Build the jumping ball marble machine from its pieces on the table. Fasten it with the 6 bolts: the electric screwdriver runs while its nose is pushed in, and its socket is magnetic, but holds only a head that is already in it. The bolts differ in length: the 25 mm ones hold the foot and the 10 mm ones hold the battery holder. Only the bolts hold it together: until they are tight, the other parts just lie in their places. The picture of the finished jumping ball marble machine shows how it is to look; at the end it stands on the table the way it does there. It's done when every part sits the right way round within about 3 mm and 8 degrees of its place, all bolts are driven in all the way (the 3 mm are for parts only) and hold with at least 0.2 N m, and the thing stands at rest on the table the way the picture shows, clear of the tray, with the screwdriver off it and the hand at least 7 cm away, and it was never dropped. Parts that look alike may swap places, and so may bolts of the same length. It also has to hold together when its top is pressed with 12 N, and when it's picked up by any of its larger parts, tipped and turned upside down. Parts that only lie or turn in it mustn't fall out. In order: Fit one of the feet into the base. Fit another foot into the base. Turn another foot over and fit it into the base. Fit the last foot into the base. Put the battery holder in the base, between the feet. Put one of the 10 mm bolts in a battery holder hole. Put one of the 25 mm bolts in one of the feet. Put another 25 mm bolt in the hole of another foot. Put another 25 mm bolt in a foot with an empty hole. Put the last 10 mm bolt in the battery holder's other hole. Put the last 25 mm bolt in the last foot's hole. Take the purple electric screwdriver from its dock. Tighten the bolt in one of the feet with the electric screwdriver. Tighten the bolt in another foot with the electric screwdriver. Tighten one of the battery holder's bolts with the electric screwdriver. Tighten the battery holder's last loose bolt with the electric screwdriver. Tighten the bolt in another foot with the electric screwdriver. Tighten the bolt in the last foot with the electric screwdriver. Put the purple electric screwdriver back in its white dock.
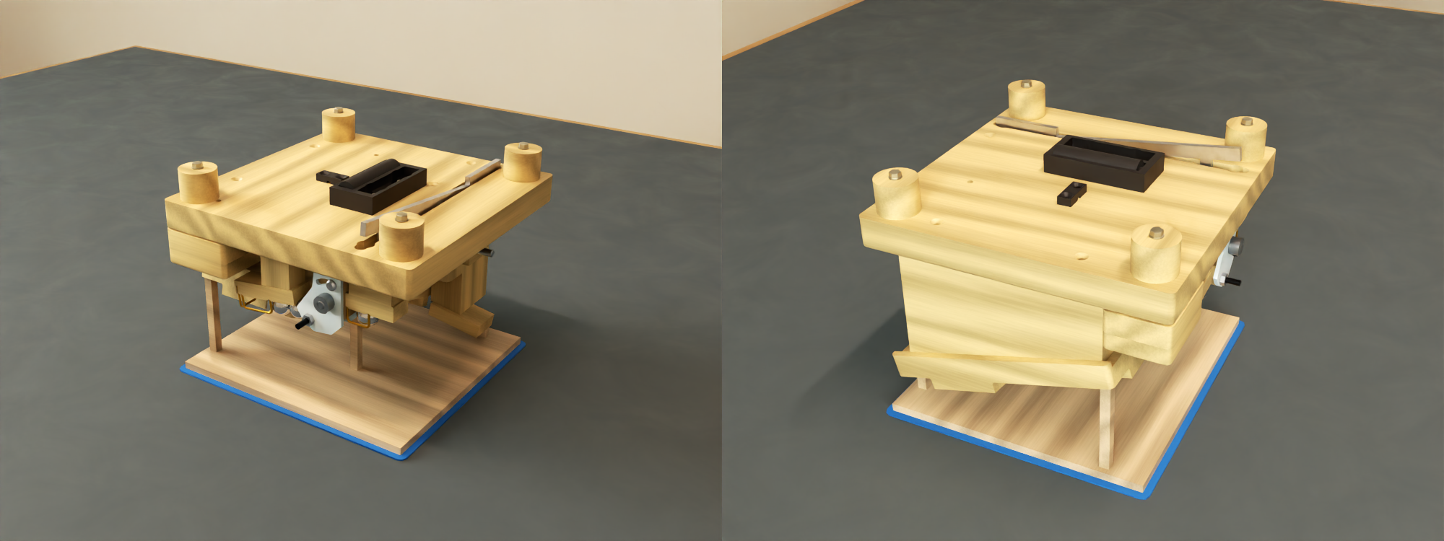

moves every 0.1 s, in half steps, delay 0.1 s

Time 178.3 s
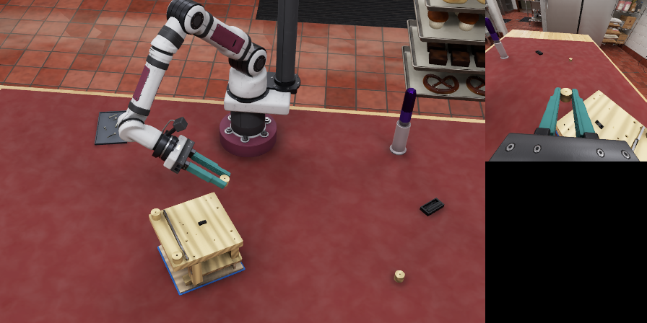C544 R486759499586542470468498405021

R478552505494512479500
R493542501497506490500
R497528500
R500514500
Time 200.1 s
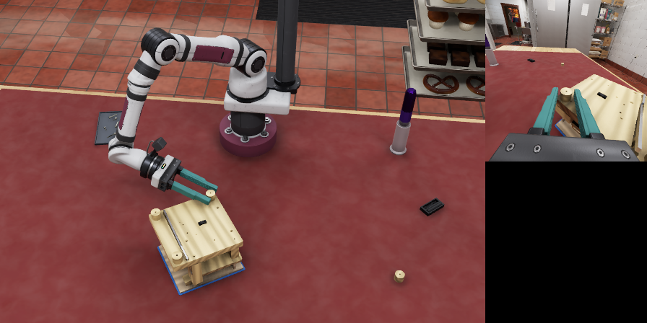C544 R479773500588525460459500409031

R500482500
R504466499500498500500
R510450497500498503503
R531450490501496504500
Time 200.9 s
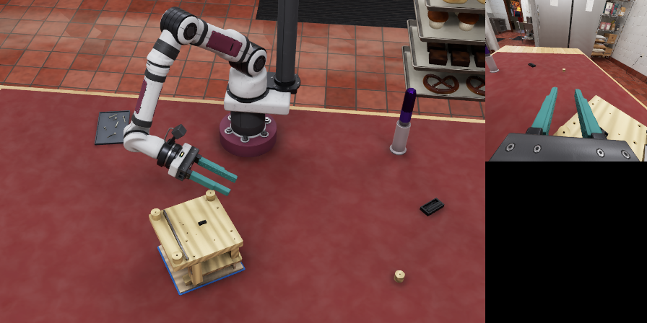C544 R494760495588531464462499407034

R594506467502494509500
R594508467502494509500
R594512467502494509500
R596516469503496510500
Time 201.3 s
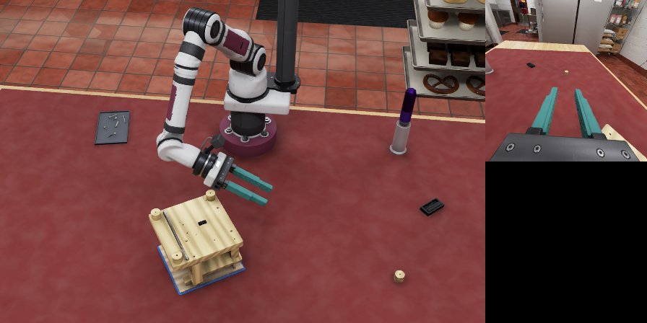C544 R515761487587537469467498406034

R596520469502496512500
R596524469500494510500
R594526470502494509500
R594526470503496510500
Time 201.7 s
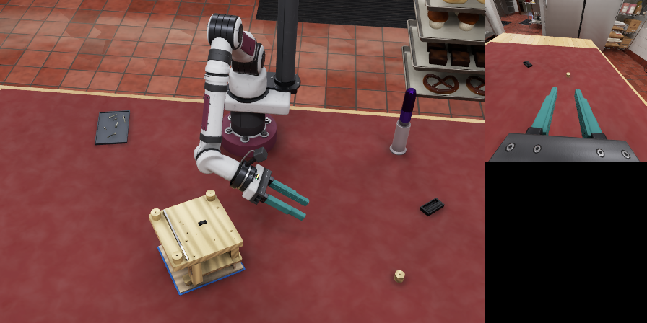C544 R536766480586545474472498404034

R594526470502496512500
R593528471500496510500
R591530470502496509500
R589532470502494509500
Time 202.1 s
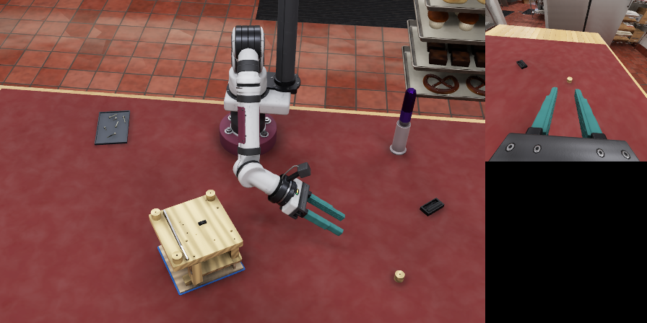C544 R557772474583552479477498403034

R589534470500494510500
R587540471500496510500
R586546469502498509500
R581552470502498509500
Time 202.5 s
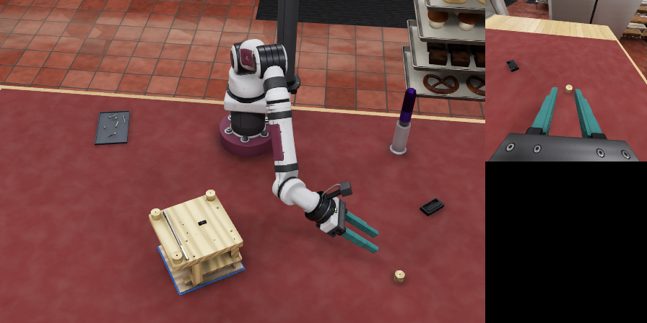C544 R576780467580558484482498402034

R573558472501496507500
R555560479499498506500
R534556488498500504500
R518546493500500503500
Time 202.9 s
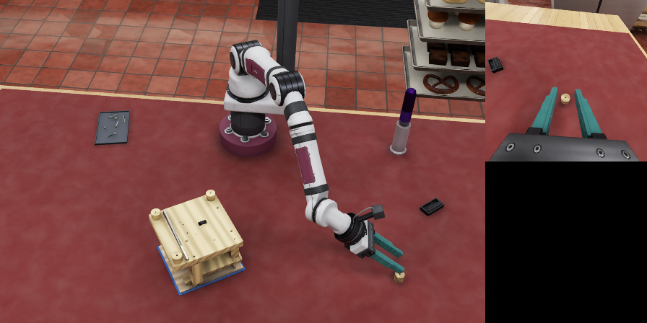C544 R590792462577563488485499401034

R506534498
R500520500
hold
hold
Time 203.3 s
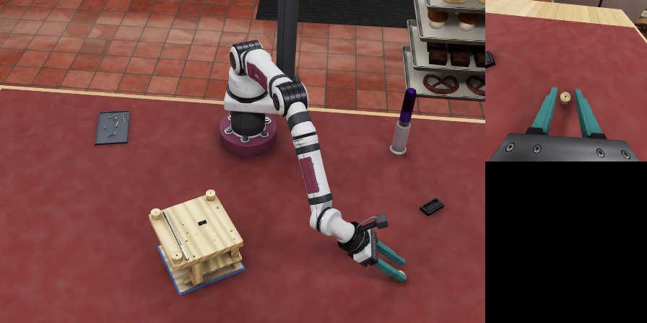C544 R592798461576564488485499401034

hold
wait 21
R501510502498500501500
R503520500
R503522500
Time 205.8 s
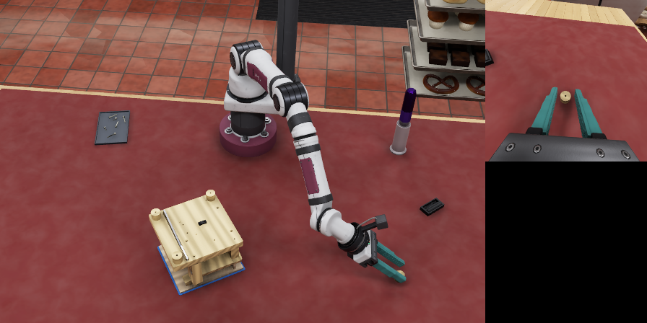C544 R592800461576564487485498401034

R500518500
R498514501
R500510500499500498466
hold
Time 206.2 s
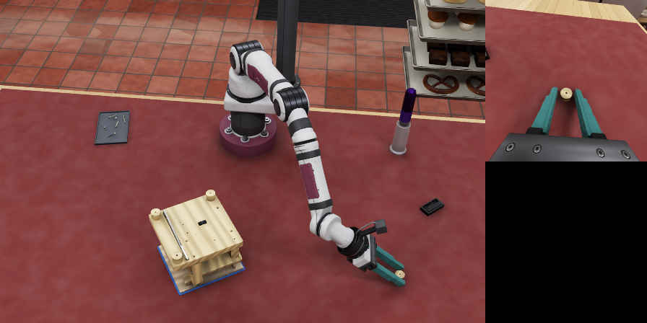C544 R592803462576564487485498401034

hold
hold
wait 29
R500494500
R498482501
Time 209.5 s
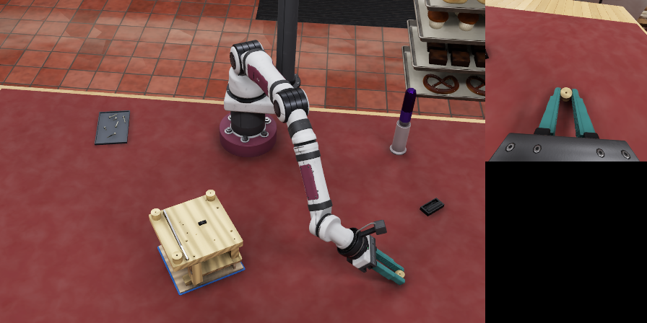C544 R592804461576563487485498401021

R496466501
R487450500
R470438501
R448430503
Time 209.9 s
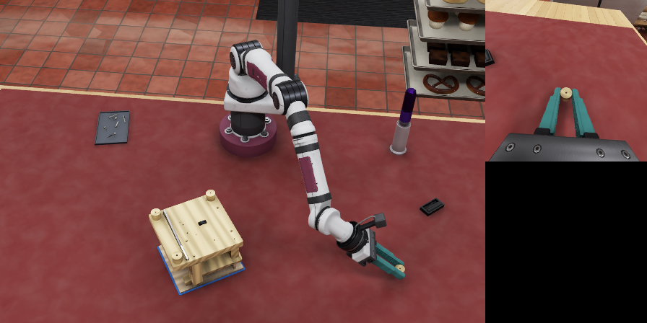C544 R590797462576563486484497401021

R430432505
R418440507
R413448506
R408454507
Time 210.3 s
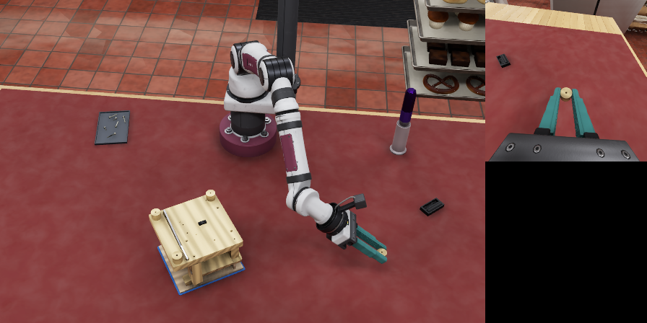C544 R576782463576563486484497401021

R405458507
R403462507
R400464507
R401464505
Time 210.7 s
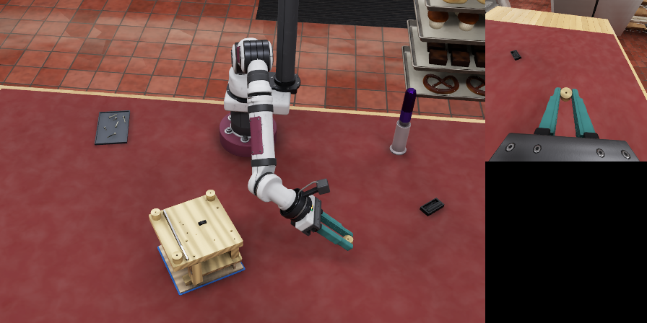C544 R555772464576563486484497401021

R401464505
R401466508
R399470509
R400474507
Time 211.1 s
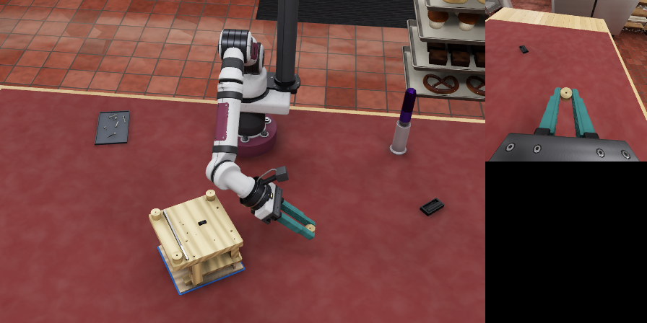C544 R534764466576563486484497401021

R399480505
R396486505
R396498505
R399516505501500502500
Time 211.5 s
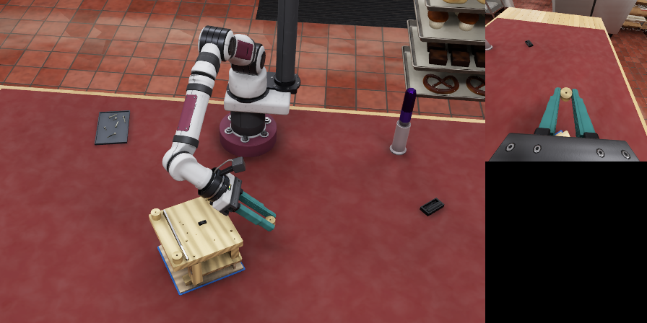C544 R511760467576563486485497401021

R421536505
R455550505
R481548502
R494536499
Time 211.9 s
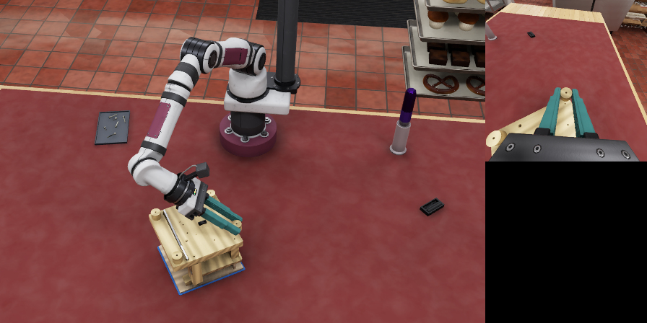C544 R495766468576563487485498401021

R499522498
R500508500
hold
hold
